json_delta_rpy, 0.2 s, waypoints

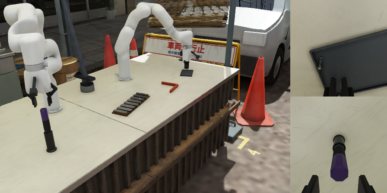R 435 -587 257, 0 0 -100, -68 -73 0, 54. L 373 746 52, 0 -1 -100, 18 -98 1, 6. Camera 1492 -1143 757, -58 70 -41, 78 63 -3

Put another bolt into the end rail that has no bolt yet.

{"right": {"position": {"x": 0.1, "y": 0.0, "z": 0.1}, "rotation": {"roll": -0.2, "pitch": 0.0, "yaw": 0.4}}, "left": {"position": {"x": -1.5, "y": -73.0, "z": 13.7}, "rotation": {"roll": -11.6, "pitch": 1.4, "yaw": -18.0}, "grip": 0.00}}
